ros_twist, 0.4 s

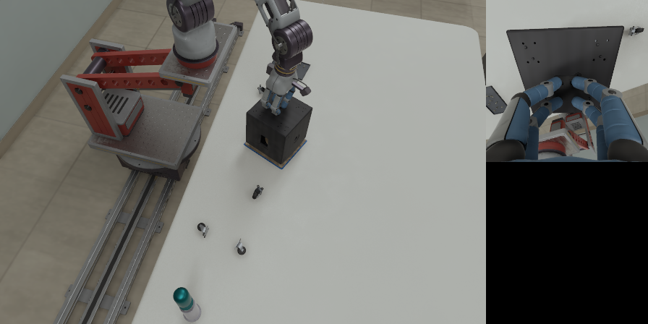R 672 -265 187, -8 3 -100, -39 -92 1, 15, tips 18 -15 147, 18 16 146, -18 15 146, -18 -15 146. Base. Camera 780 -999 1001, -15 52 -84, 96 28 0

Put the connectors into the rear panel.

twist: {linear: {x: 0.000, y: -0.005, z: -0.001}, angular: {x: 0.00, y: 0.00, z: 0.00}}
gripper: {position: 0.015}
thumb: {thumb_x: 0.000, thumb_y: 0.000, thumb_z: 0.000}
index: {index_x: 0.000, index_y: 0.000, index_z: 0.000}
middle: {middle_x: 0.000, middle_y: 0.000, middle_z: 0.000}
ring: {ring_x: 0.000, ring_y: 0.000, ring_z: 0.000}
cmd_vel: {linear: {x: 0.000, y: 0.000}, angular: {z: 0.000}}
